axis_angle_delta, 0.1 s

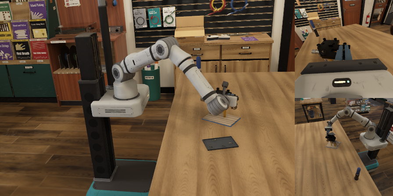R 662 -178 175, 34 93 -15, 94 -35 0, 6. Base. Camera 529 -1617 758, -19 91 -38, 98 18 -7

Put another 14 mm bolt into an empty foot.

position: 0.0 0.0 -0.1; gripper: 0.0
